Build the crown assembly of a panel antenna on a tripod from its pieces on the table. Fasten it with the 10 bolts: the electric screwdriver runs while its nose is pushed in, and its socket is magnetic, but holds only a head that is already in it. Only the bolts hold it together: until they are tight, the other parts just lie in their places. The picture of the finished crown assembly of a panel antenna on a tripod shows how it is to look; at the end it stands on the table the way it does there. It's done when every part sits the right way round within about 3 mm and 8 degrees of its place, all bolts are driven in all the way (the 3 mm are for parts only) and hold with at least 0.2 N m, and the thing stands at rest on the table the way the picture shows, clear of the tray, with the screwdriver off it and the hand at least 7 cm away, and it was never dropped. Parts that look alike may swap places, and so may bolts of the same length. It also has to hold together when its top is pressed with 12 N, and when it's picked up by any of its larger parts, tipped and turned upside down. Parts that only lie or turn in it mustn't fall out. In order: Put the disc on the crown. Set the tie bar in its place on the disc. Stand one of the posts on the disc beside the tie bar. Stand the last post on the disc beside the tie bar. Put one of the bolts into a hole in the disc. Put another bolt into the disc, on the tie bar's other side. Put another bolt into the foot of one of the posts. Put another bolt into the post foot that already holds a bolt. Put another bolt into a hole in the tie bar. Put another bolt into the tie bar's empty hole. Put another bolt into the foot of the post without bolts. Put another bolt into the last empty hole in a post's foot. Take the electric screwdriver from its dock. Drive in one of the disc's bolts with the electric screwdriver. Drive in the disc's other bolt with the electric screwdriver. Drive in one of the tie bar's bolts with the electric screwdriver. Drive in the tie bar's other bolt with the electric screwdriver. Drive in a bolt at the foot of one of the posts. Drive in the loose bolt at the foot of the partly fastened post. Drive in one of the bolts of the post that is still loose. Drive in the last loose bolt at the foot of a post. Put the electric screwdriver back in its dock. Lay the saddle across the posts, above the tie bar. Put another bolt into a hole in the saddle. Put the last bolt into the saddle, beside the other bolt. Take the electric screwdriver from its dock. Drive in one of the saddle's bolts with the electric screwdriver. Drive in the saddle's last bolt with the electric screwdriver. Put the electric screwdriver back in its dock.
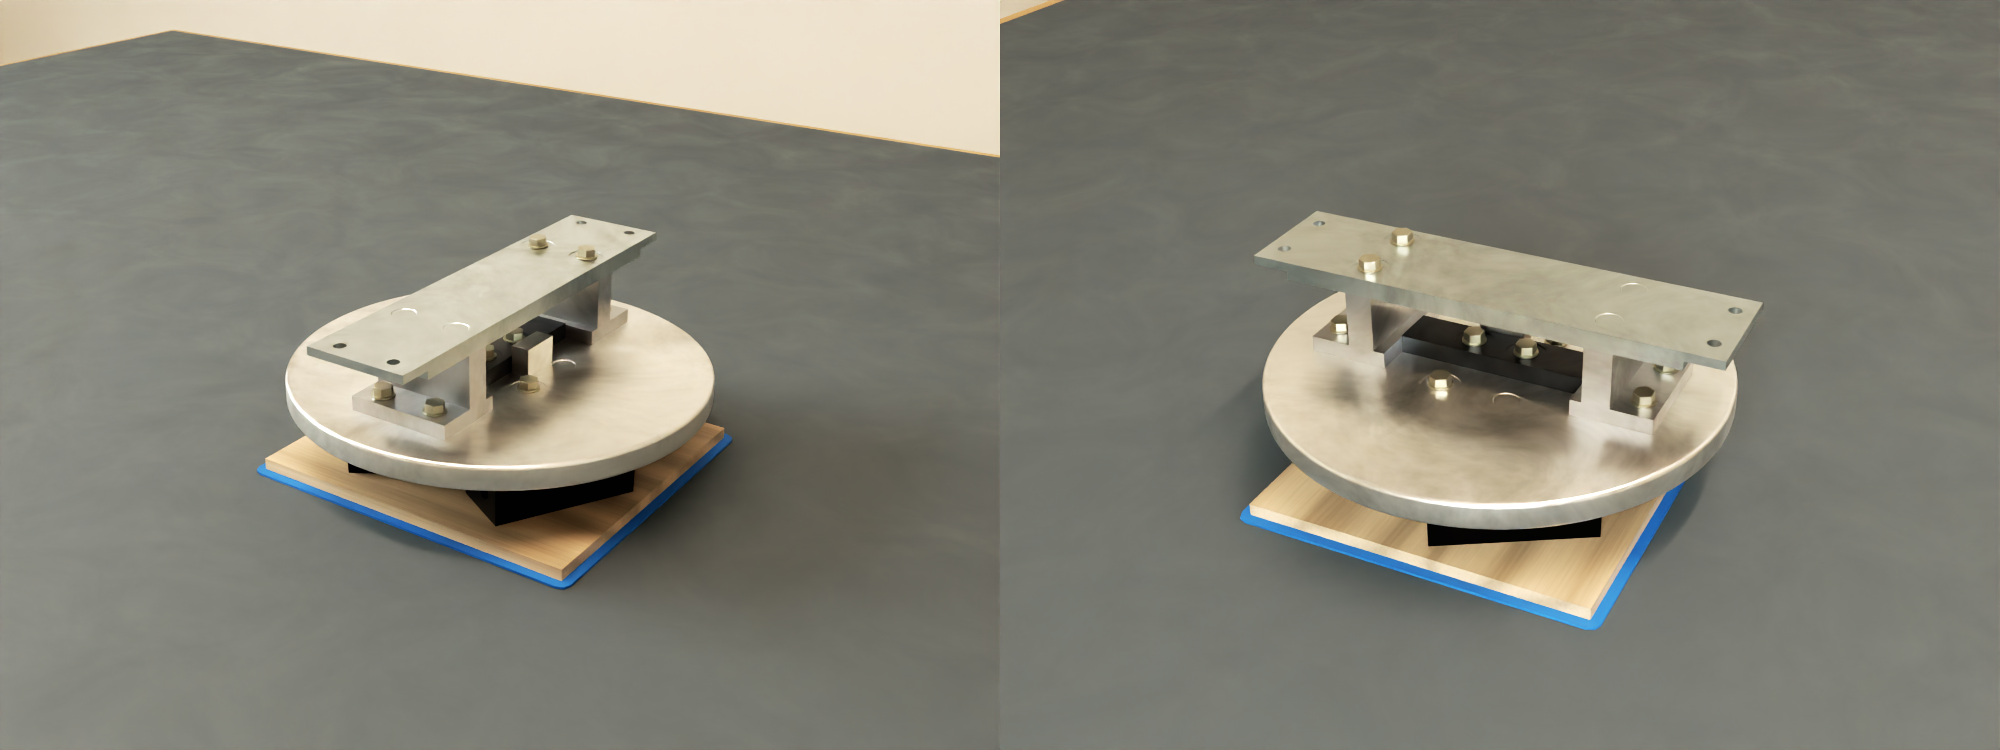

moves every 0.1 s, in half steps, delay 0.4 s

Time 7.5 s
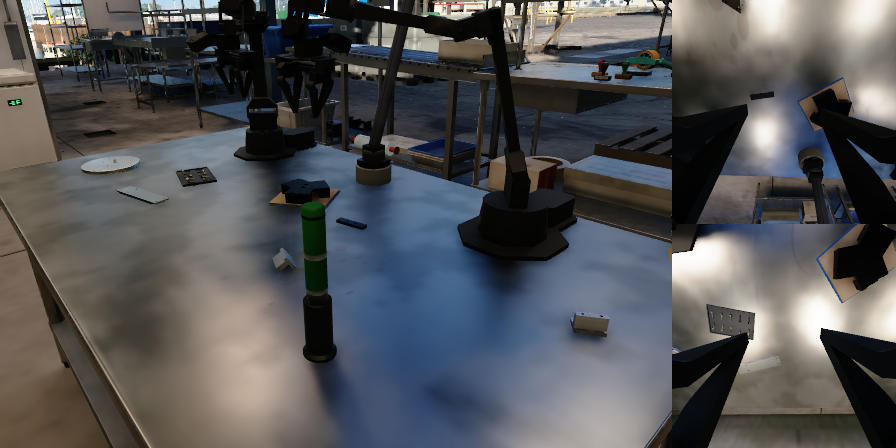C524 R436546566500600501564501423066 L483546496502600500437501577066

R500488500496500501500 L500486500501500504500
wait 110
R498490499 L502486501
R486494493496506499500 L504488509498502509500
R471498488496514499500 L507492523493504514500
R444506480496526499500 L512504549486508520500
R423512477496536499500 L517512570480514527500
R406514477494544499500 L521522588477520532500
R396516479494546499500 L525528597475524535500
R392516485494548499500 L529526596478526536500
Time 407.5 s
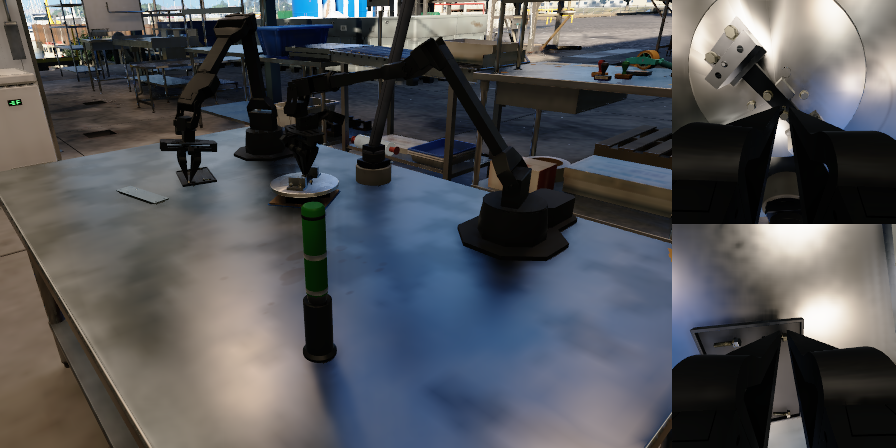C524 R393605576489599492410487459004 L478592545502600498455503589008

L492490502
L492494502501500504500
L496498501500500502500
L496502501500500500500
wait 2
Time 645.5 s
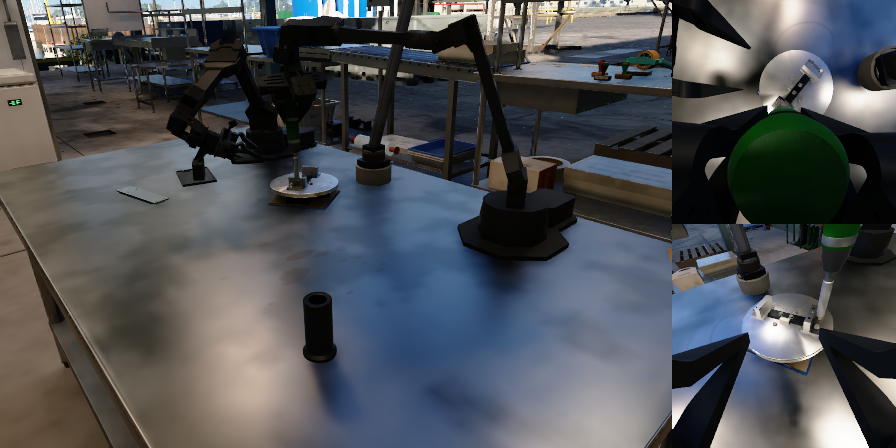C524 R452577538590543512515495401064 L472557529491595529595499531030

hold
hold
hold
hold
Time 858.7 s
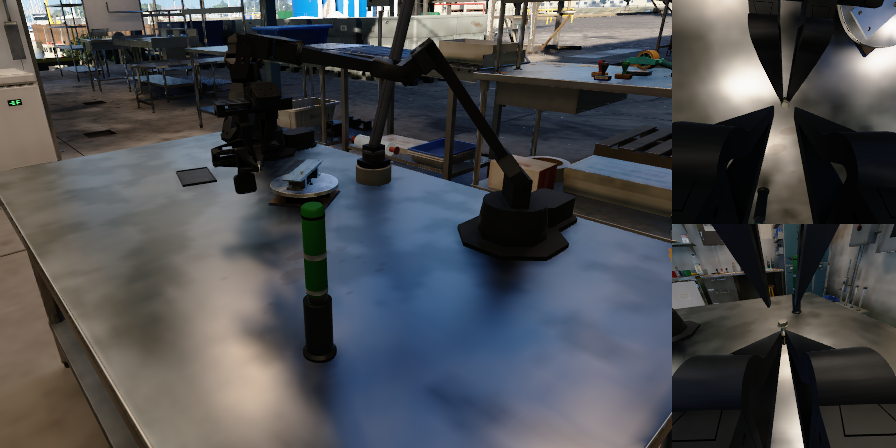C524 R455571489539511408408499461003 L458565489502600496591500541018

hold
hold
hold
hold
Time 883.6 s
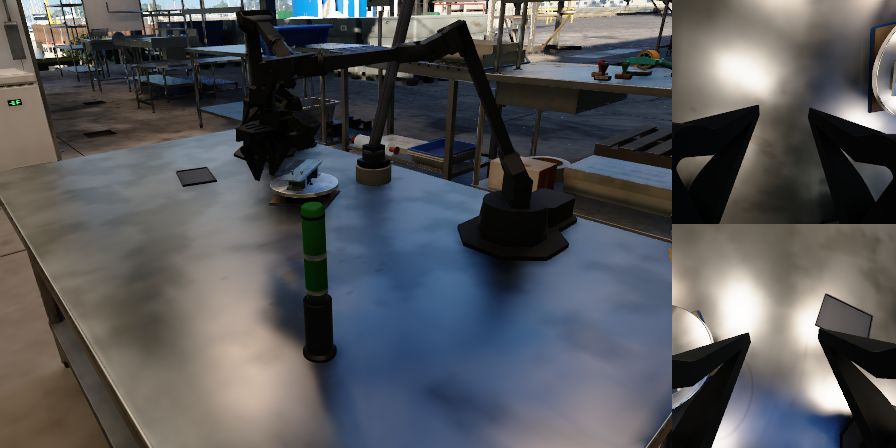C524 R442572573449580467426479564062 L461576484489599499552506585045

R619500439461464501500 L536458364501454520500
R622502451467462498500 L540460367500454518500
R609500464472466496500 L547462370498452519500
R588498473479472497500 L554464372498452519500
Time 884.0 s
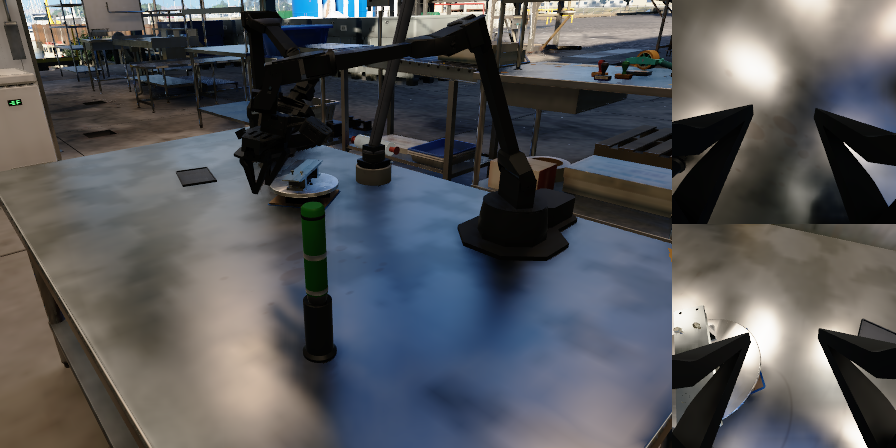C524 R455573560449566444419487558062 L463574462484599497528507596056

R559496482 L561464377498452519500
R534492488491488498500 L568464379496454519500
L575466384496454519500
L580468388496454519500
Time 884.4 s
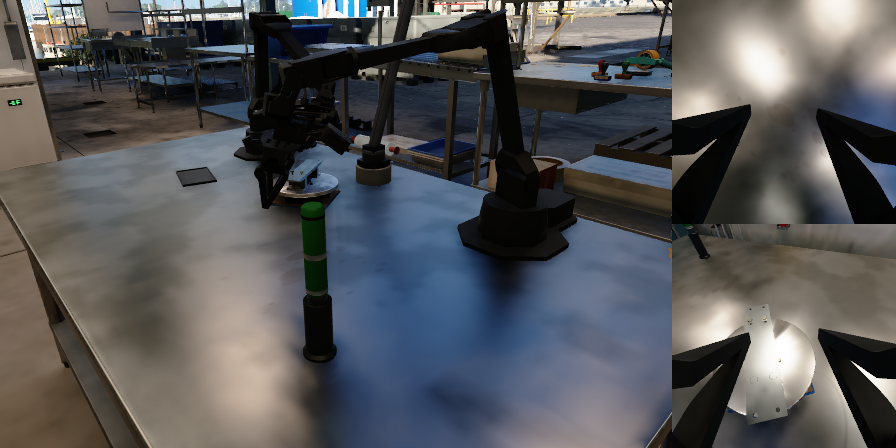C524 R473576553462554425410496543062 L470573440479598493501508600060

R507488494 L584468394496452517500
L589468399494452518500
L578472403494456516500
L556476407493462514500
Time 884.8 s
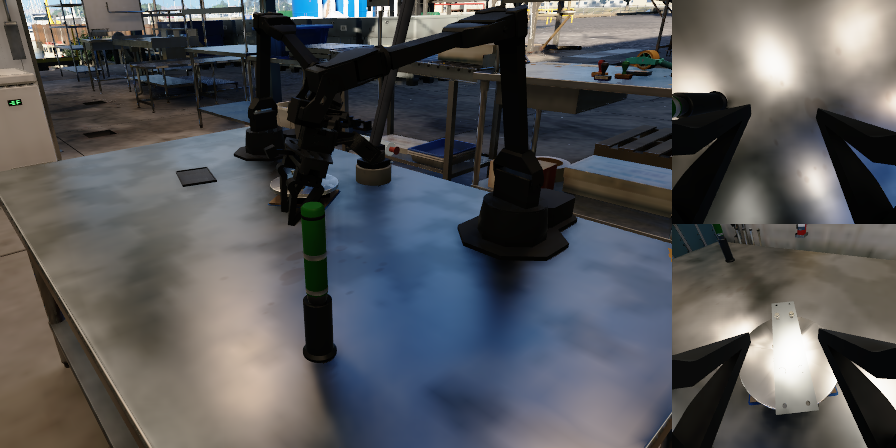C524 R479576551468550420407499536062 L481572420476596486474507596060

L527482422495474512500
L501482442496484507500
L484484461
L482484477
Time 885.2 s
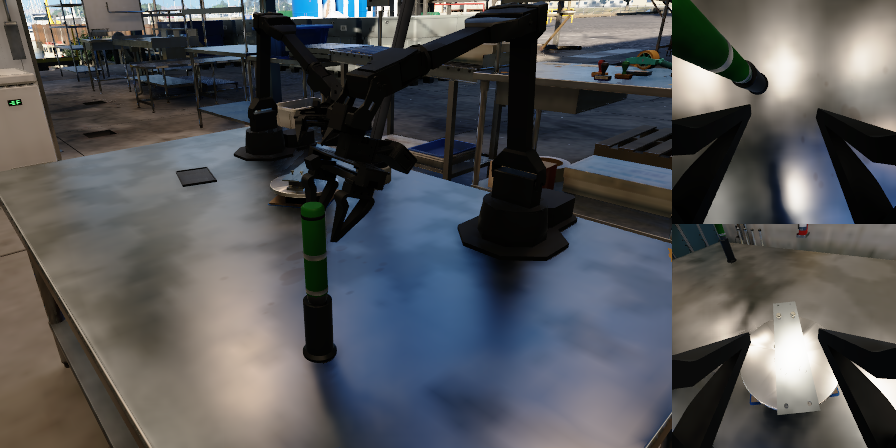C524 R480576551468550419407499536062 L495571403474594479449505586060

hold
hold
hold
hold
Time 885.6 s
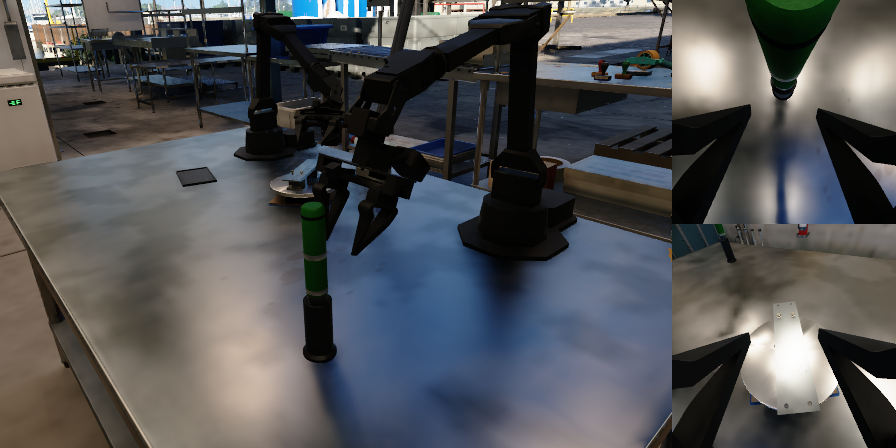C524 R480576551468550419407499536062 L498571393474593475439505579060

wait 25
L492484492
L482484486
L472484478
L463484472
L458484469
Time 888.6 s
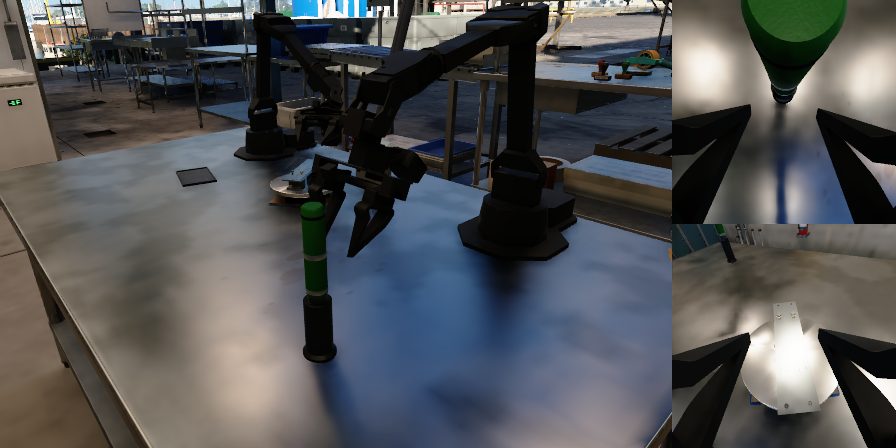C524 R480576551469550419407499536062 L497571392474593475439505579060

L458484471
L465484473
L475484481
hold
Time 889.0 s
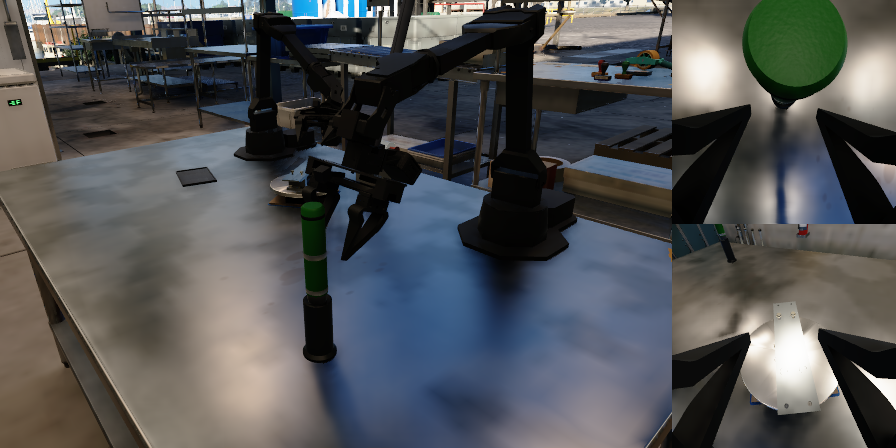C524 R480576551469550419407499536062 L495571390474593475438505579060

L490482494
hold
L493482497499500502460
L493482497499500502460
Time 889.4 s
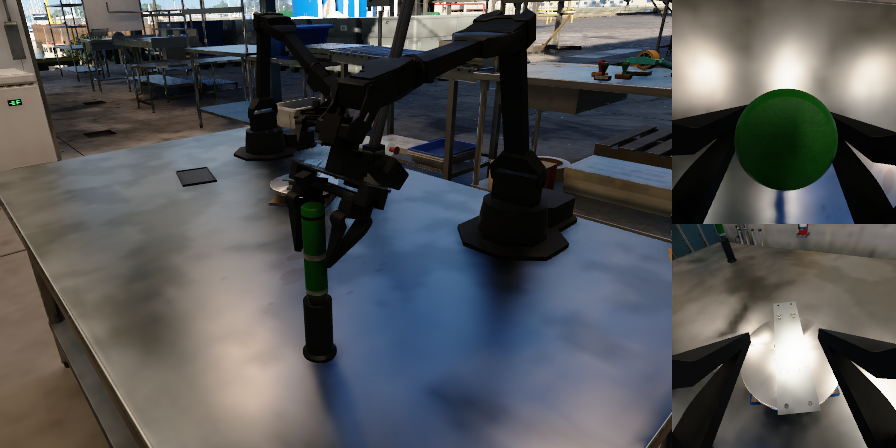C524 R480576551469550419407499536062 L490571386474593475438505579060

L493482497499500502460
L493482497497500505460
L493482497497500505460
hold
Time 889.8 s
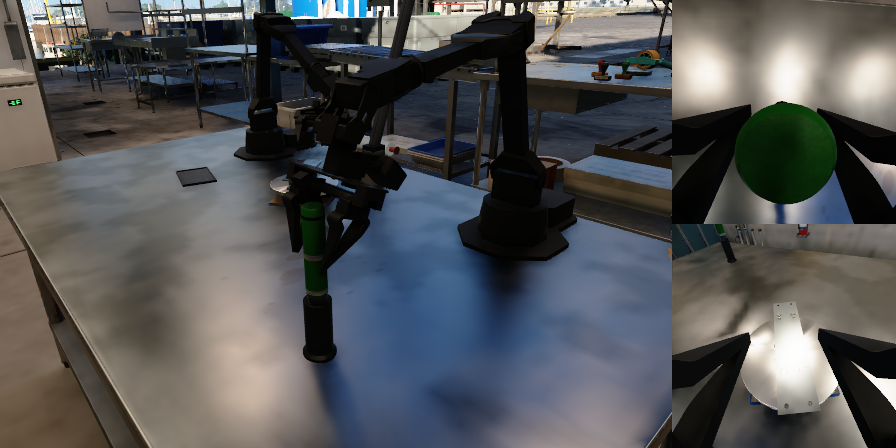C524 R480576551469550419407499536062 L489571385475593475438505579055

hold
hold
hold
hold
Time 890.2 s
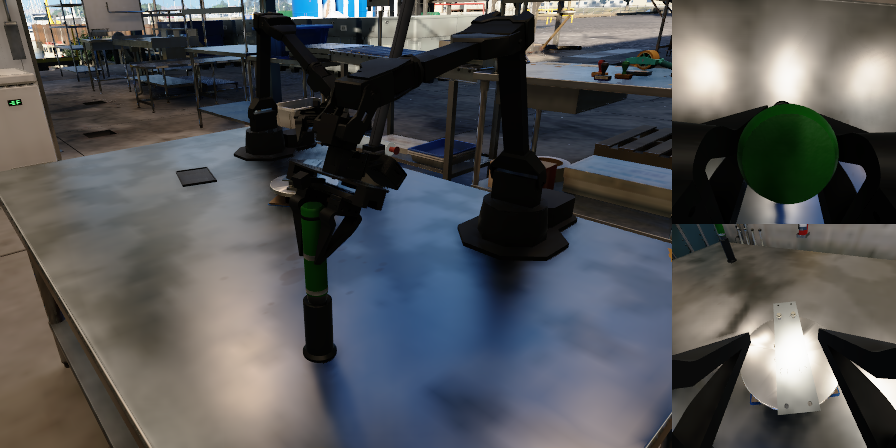C524 R480576551469550419407499536062 L489571385475594475438504579030

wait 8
L493466497495500505500
L497434497494500508500
L500402498492500510500
L500376498
L499364496492498510500
L499368494494498508500
L491378506495500505500
L477390526495504505500
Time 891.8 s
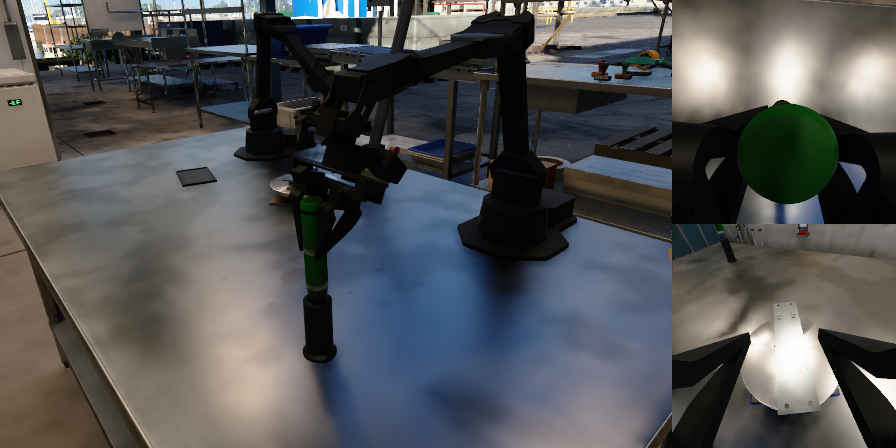C524 R480577551469550419407499536062 L489568386476594476438504579030

L458406557495512505500
L441420590494520508500
L430434613494526508500
L426442622492528510500
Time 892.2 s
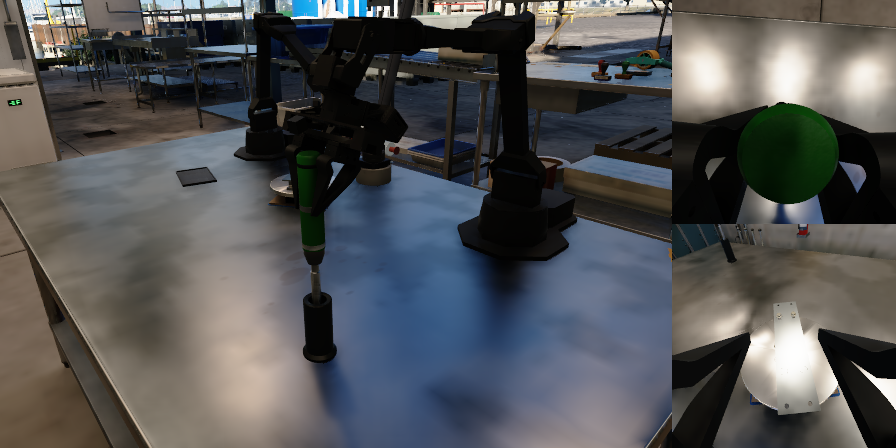C524 R480577551469550419407499536062 L489553386475594475438504578030

L431442623493526512500
L439442623493526512500
L447444624495526512500
L454448626495526512500
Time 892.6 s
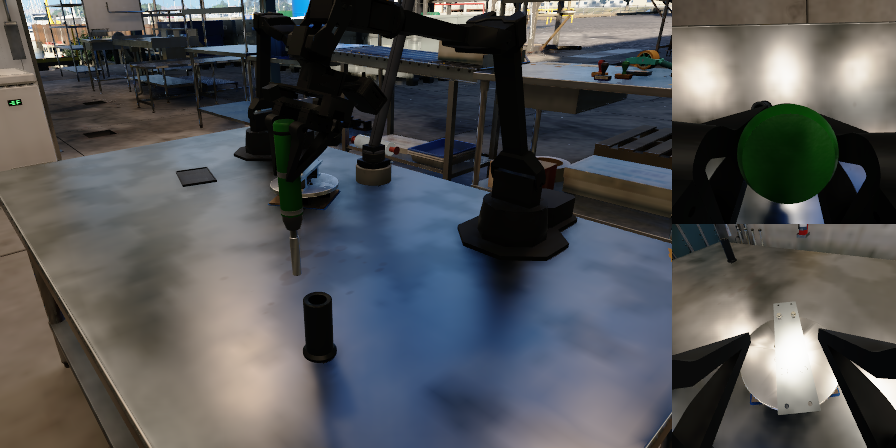C524 R480577551469550419407499536062 L480547399474594478446504584030

L461448631495526512500
L468450635496526511500
L473450638497526513500
L477452637497526513500
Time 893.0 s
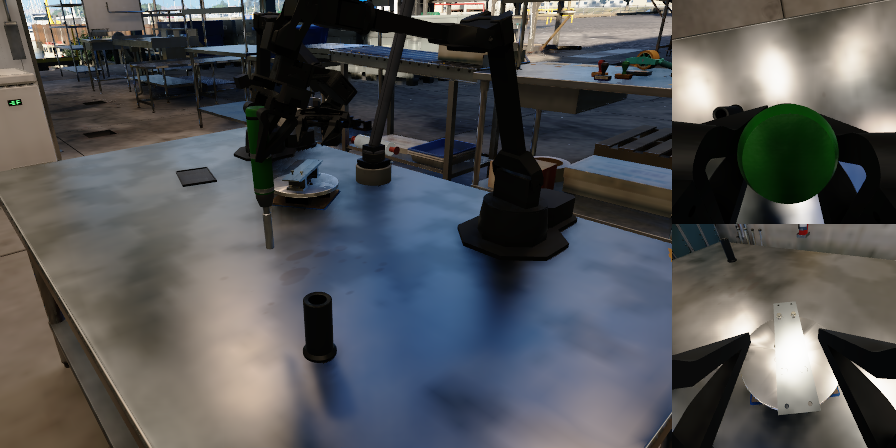C524 R480577551469550419407499536062 L469546418470594482460504591030

L483452638497526513500
L489454636498528511500
L495454637498528511500
L501456635498526511500
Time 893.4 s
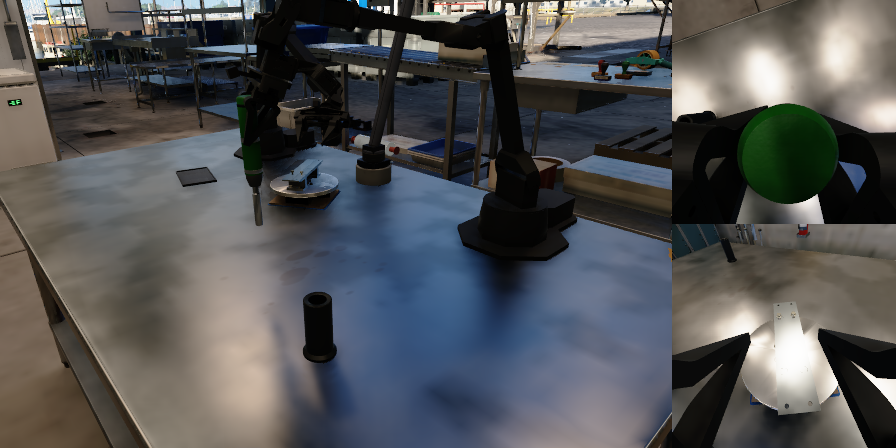C524 R480577551469550419407499536062 L462546440467593487474504596030

L510456635498526511500
L514454638501526512500
L520454637501528512500
L526454636501526512500
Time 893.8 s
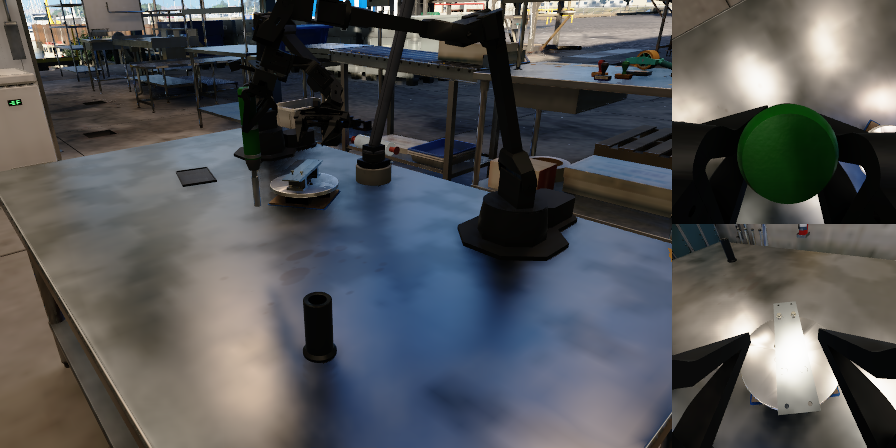C524 R480577551469550419407499536062 L459545462465593492489504599030

L532456634501528512500
L538456633503528512500
L543454630503528512500
L548454626503526512500
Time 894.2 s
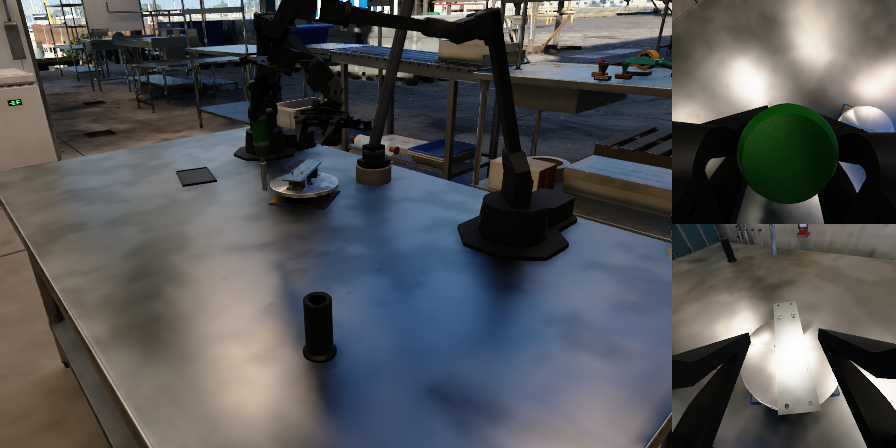C524 R480577551469550419407499536062 L460545485464593498504504600030

L554456623505526511500
L556458616505526511500
L552460599504522509500
L542464574504516509500
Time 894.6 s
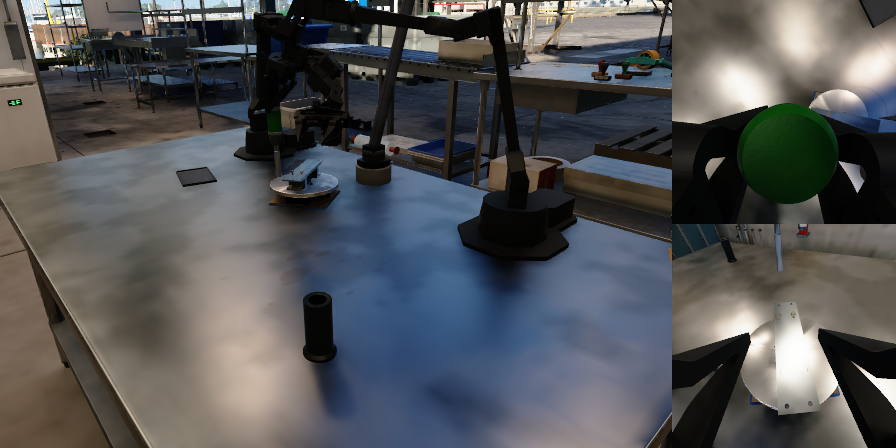C524 R480577551469550419407499536062 L465545506464593503520504598030

L529470544504510509500
L517478521
L509476504505502511500
L506470499
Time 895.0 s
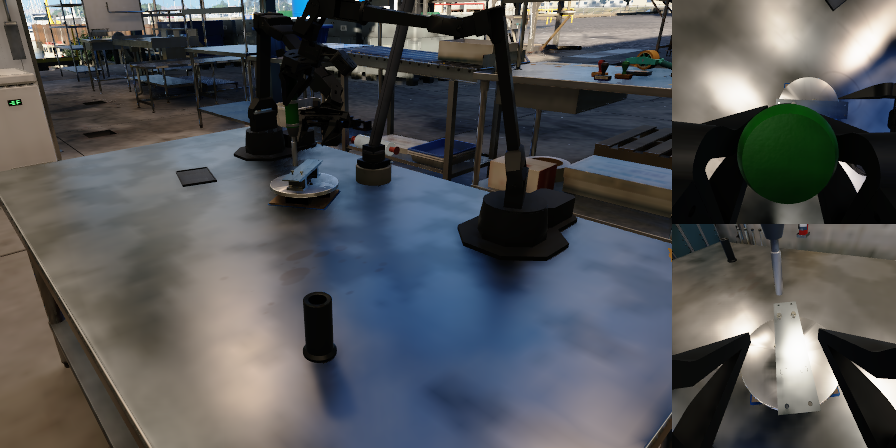C524 R480577551469550419407499536062 L473545526465593509533504594030

hold
hold
hold
hold
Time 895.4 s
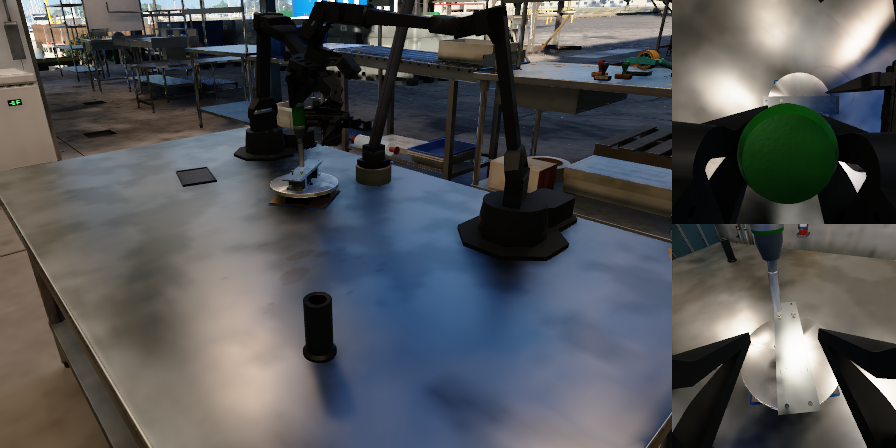C524 R480577551469550419407499536062 L475548530465593510536504593030

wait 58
L500464500504500509500
L496476501504500507500
L495484503503500505500
L493490504501500504500
L493494504500500502500
L493496504
L495490503
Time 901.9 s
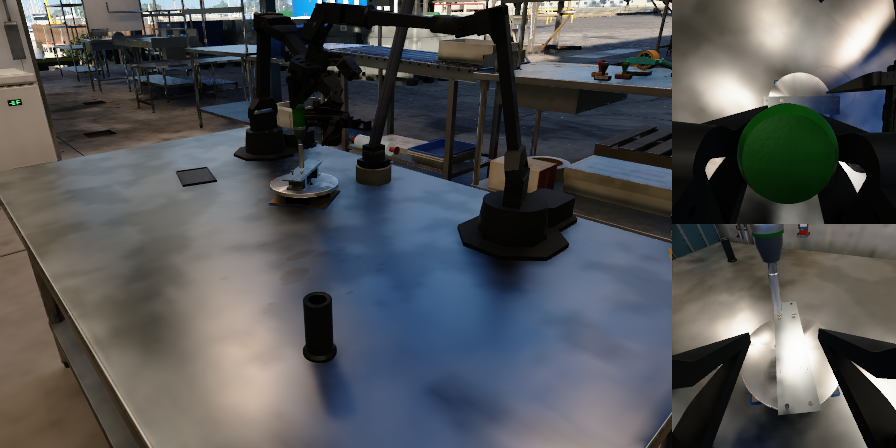C524 R480577551469550419407499536062 L475548530465593510537504593030

L494488501501500504500
L495490503
hold
hold
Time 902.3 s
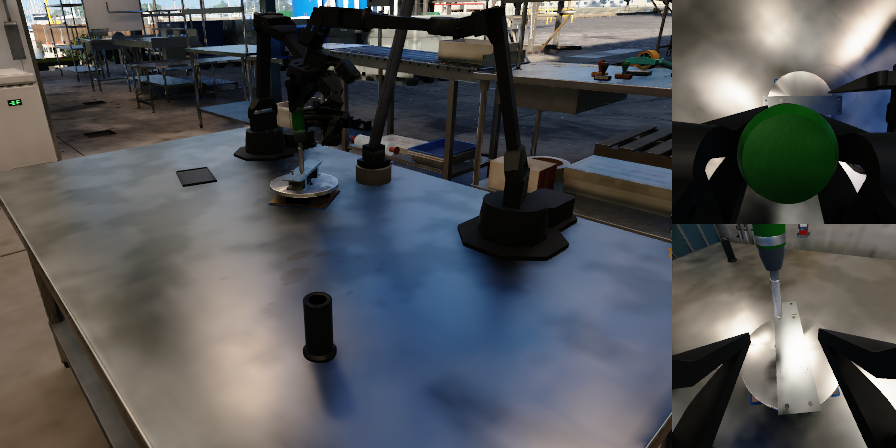C524 R480577551469550419407499536062 L475550530466594509537504593030

L494490501
hold
hold
hold
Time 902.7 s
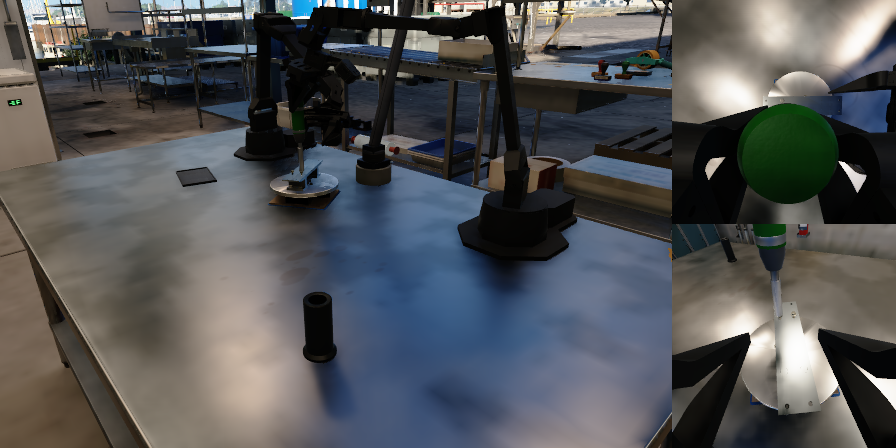C524 R480577551469550419407499536062 L475550530466594509537504593030

hold
hold
hold
hold
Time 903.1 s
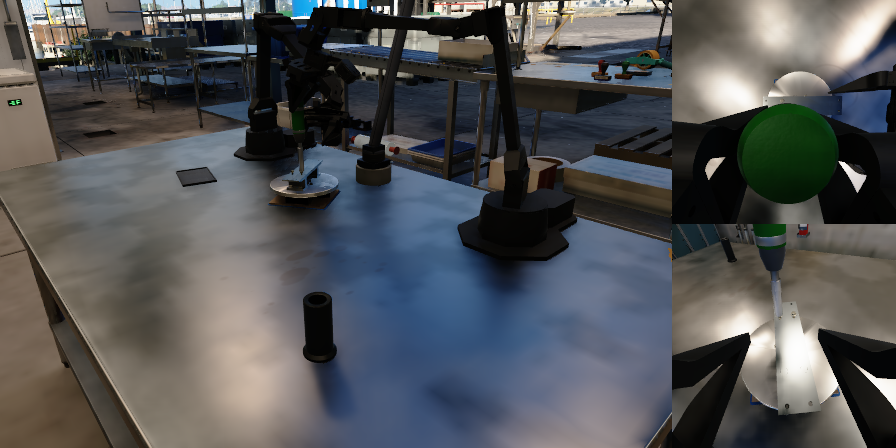C524 R480577551469550419407499536062 L475550530466594509537504593030

hold
hold
hold
hold
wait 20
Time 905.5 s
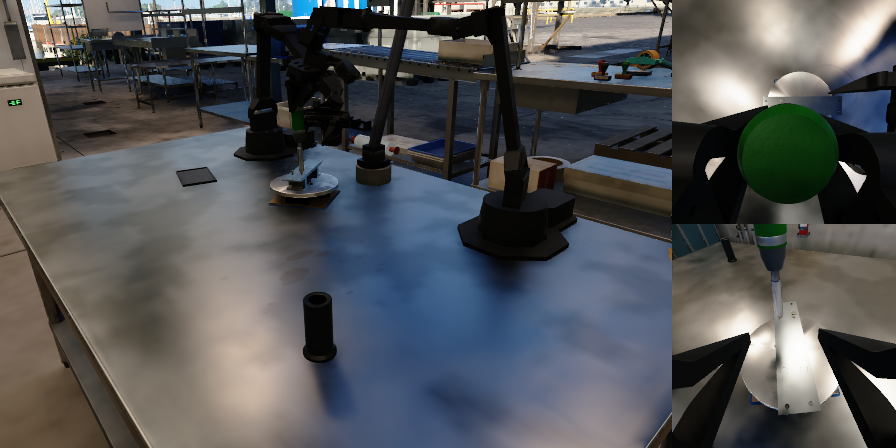C524 R480577551469550419407499536062 L475550530466594509537504593030

hold
hold
hold
hold
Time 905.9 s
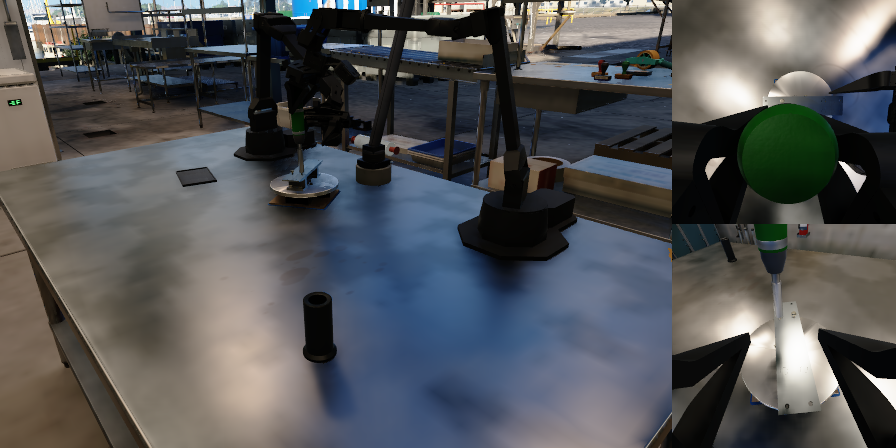C524 R480577551469550419407499536062 L474551531466594509537504593030

hold
hold
hold
hold
hold
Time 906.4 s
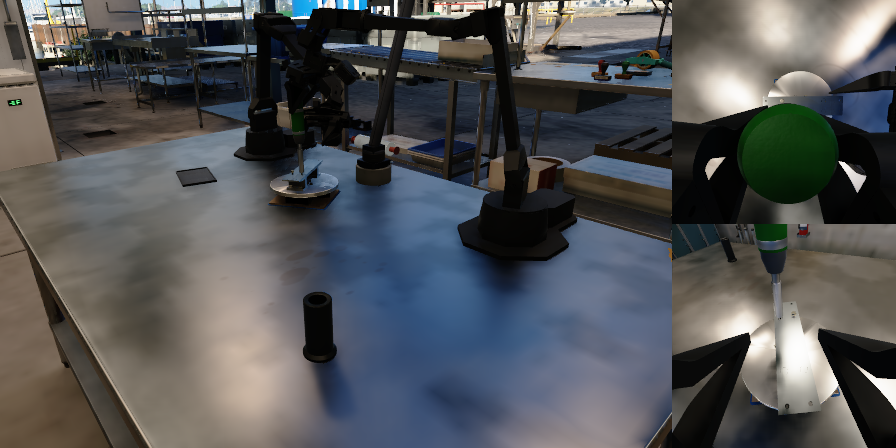C524 R480577551469550419407499536062 L474551531466594509537504593030

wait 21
L498488500
L500492500500500502500
L500496500500500500500
L500498500
L500502500
L500504500500500498500
L500506500
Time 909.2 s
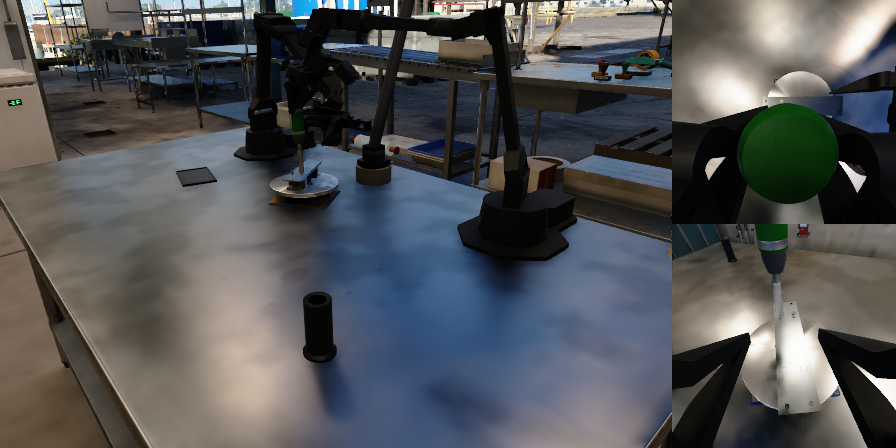C524 R480577551469550419407499536062 L474551531466594509537504593030

L500506500
L500506500
hold
L500508500500500498500
hold
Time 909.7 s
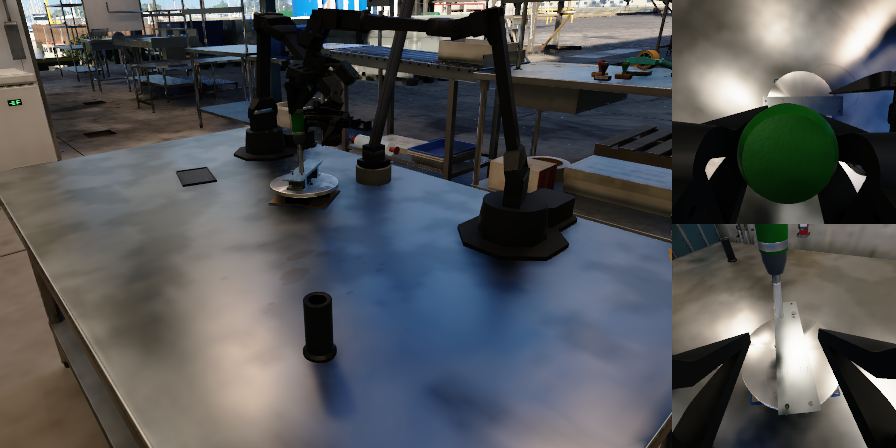C524 R480577551469550419407499536062 L474551531467594509537504593030

L500510500499500496500
L500510500
L500510500
hold
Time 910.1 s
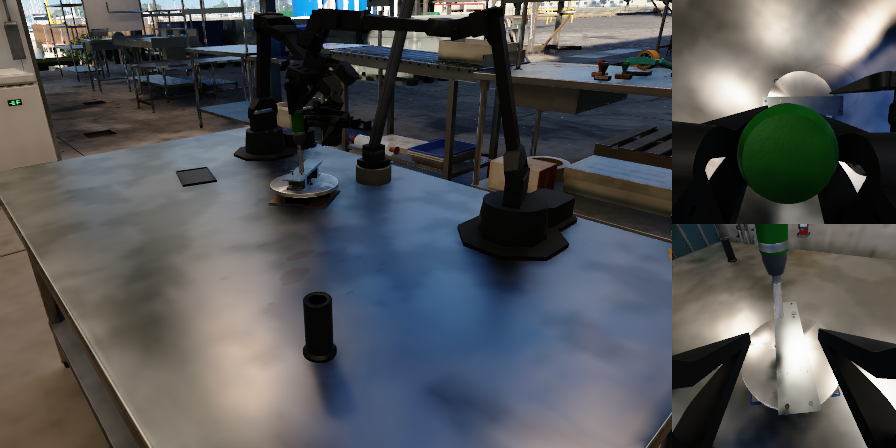C524 R480577551469550419407499536062 L474551531467594509537504593030

L502508500
hold
L502510500
hold
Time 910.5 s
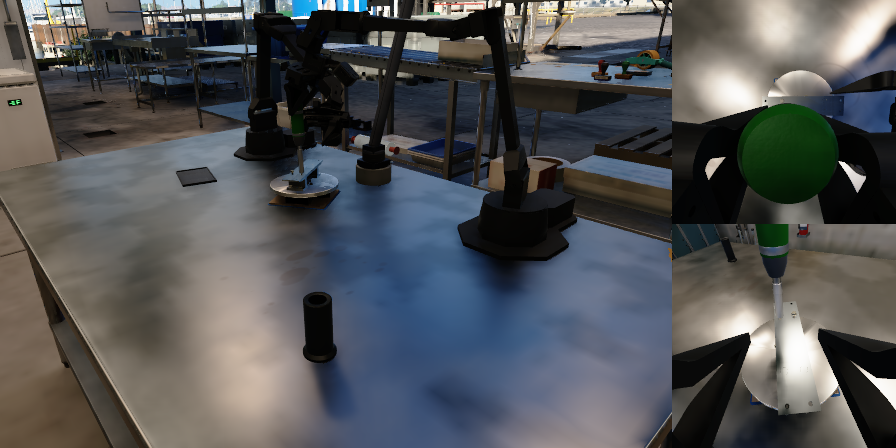C524 R480577551469550419407499536062 L474552531467594509537504593030

hold
hold
L500510502
hold
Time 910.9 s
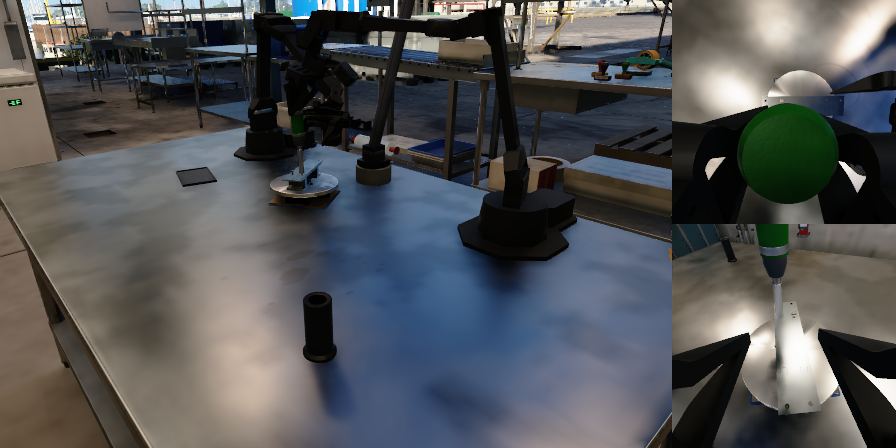C524 R480577551469550419407499536062 L474552531467594509537504593030

L500512502
L502510501497502497500
hold
L500510502
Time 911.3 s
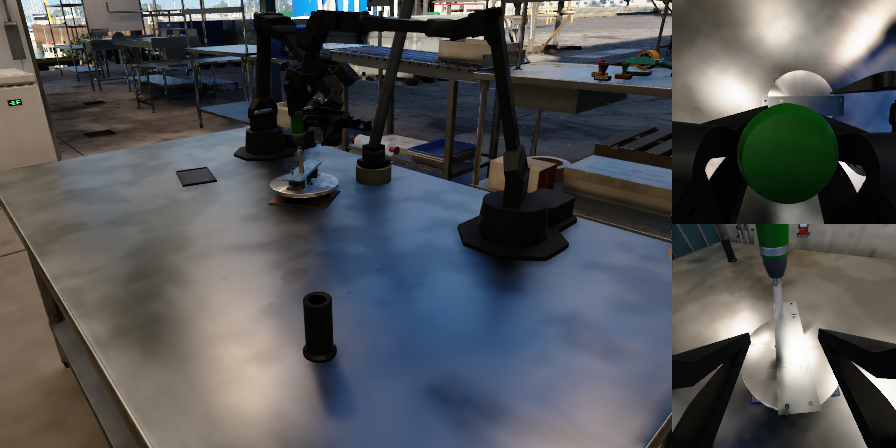C524 R480577551469550419407499536062 L474552531467594509536504593030

hold
hold
hold
L500508500
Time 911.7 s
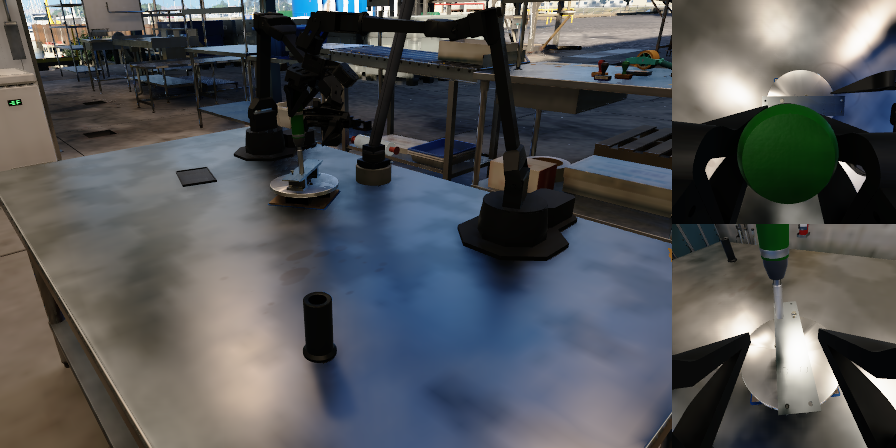C524 R480577551469550419407499536062 L474553531468594508537504593030

L500510500
hold
hold
L500510500
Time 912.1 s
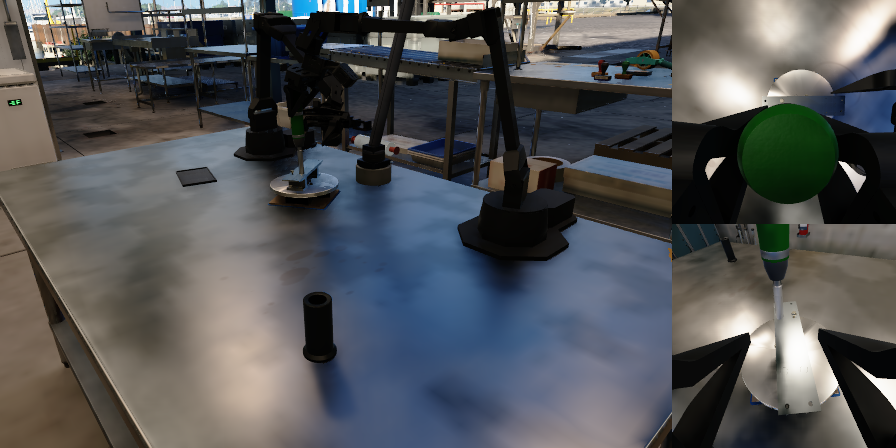C524 R480577551469550419407499536062 L474553531468594508537505593030

hold
hold
L500512500
hold
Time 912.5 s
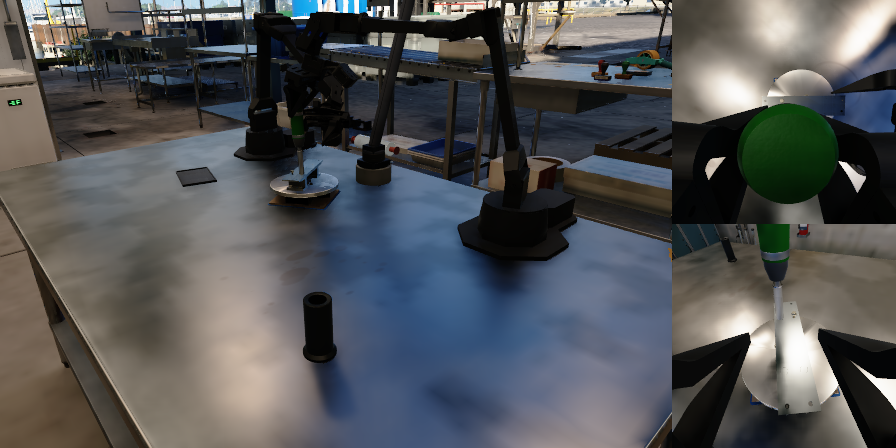C524 R480577551469550419407499536062 L474553531468594508537505593030

hold
L500512500499500496500
hold
L500512500
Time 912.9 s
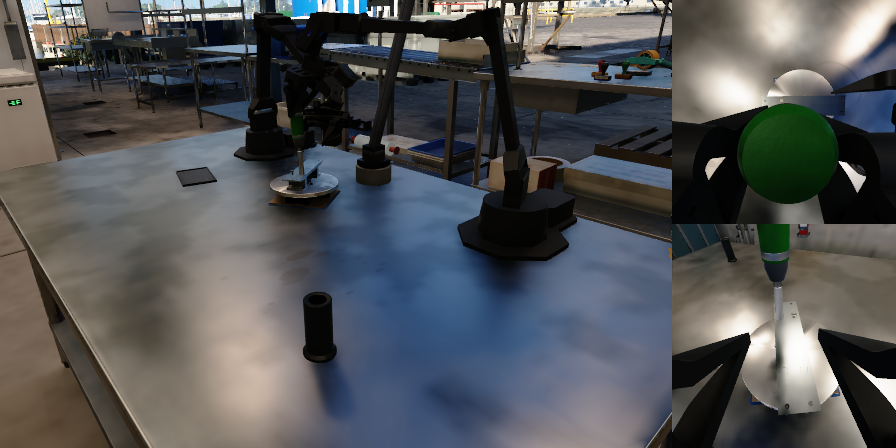C524 R480577551469550419407499535062 L474553531468594508537505593030

hold
L500512500
hold
hold
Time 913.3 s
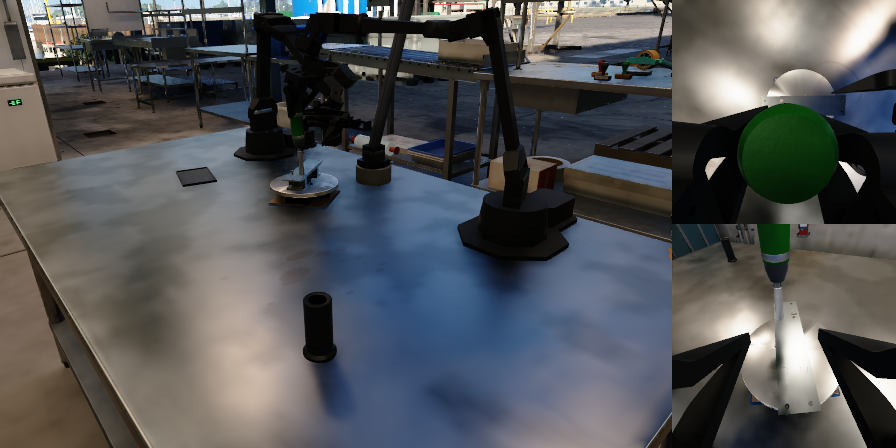C524 R480577551469550419407499535062 L474554531468594508537505593030

hold
hold
hold
hold
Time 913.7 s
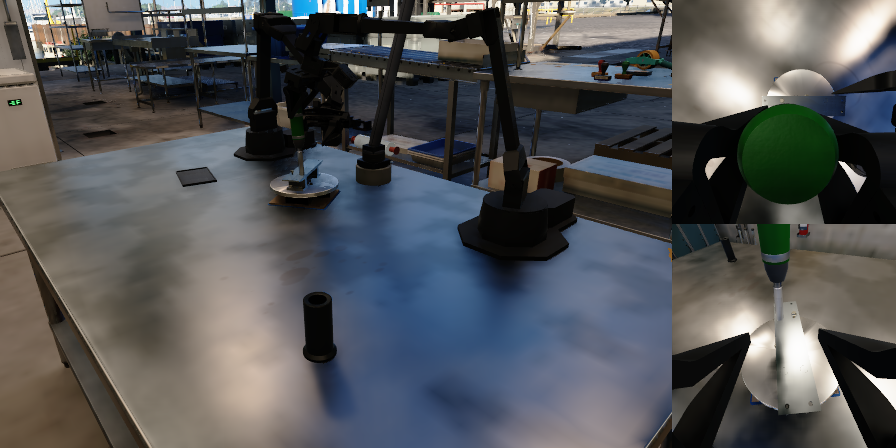C524 R480577551469550419407499535062 L474554531468595508536504593030

hold
hold
hold
L499502502500500498500
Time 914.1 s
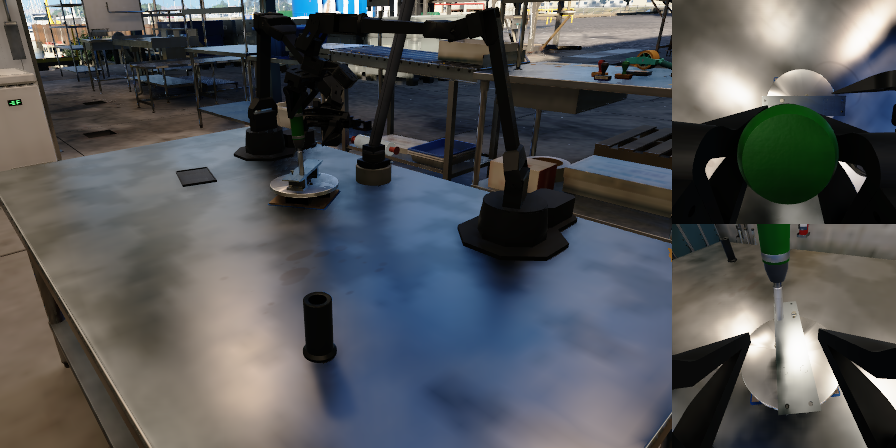C524 R480577551469550419407499535062 L474554531468595508537504593030

L496480501500500502500
L494464501503500505500
L496456501
L492452502
L488442503504500507500
L481446505505500511500
L473454506507500513500
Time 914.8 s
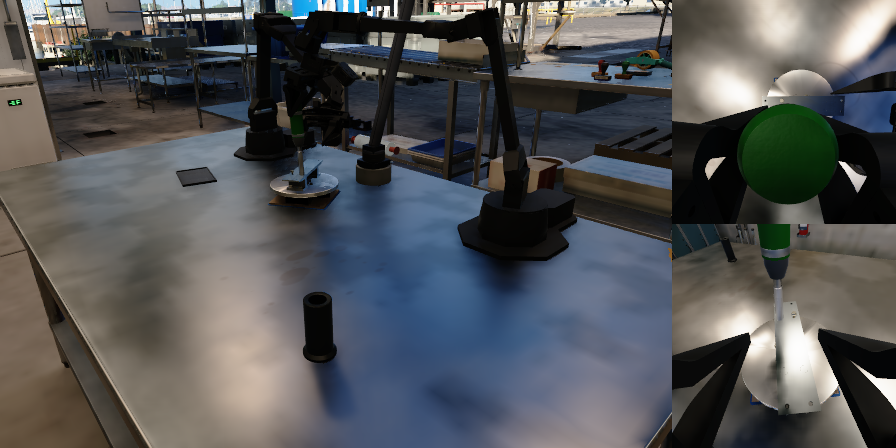C524 R480577551469550419407499535062 L474553531469595508536504593030

L474460504508500515500
L484462500508500515500
L493464497
hold
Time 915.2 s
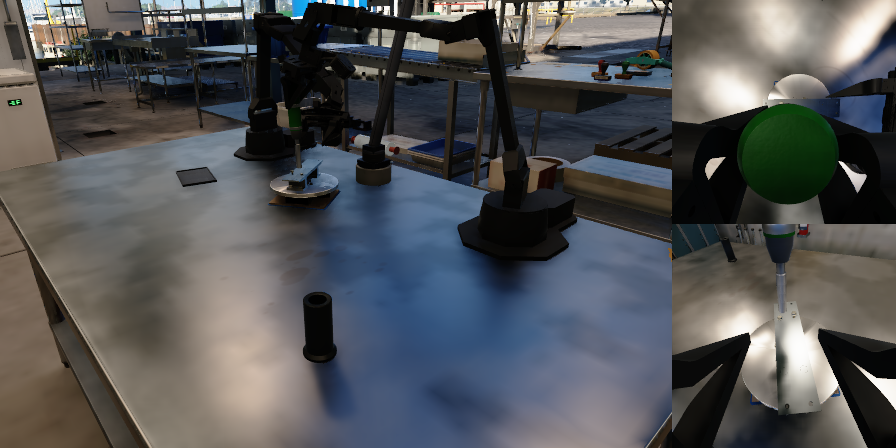C524 R480577551469550419407499535062 L472548531467594509537504593030

hold
hold
hold
hold
